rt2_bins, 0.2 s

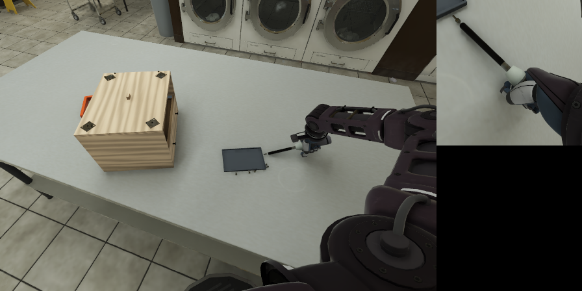R 360 -512 14, -52 -3 -85, 78 -41 -47, 0, tips 29 53 86, 16 30 59, 4 29 59, -8 26 55, -18 24 54. Base. Head -26 51. Camera 119 -37 619, 56 -27 -78, -44 -90 0

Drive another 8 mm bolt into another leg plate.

0 128 128 127 128 128 128 255 128 128 128 128 128 128 128 128 128 128 128 128 128 128 128 128 128 128 128 128
